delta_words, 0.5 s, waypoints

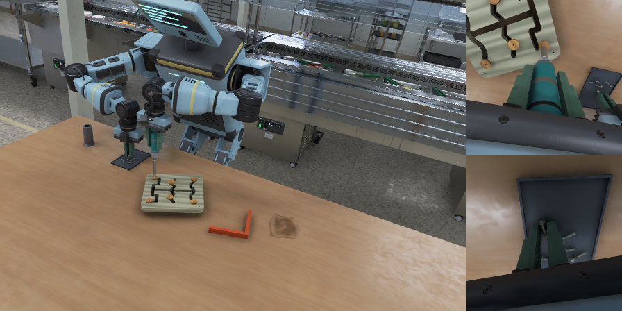R -359 822 1368, 0 100 0, 97 0 -25, 10. L -213 651 1161, 0 100 0, -90 0 43, 30. Base. Camera 838, 5 50 87, 99 -11 0

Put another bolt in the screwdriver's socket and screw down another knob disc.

R right 0 L right 1 down 8 close 29 B500500500
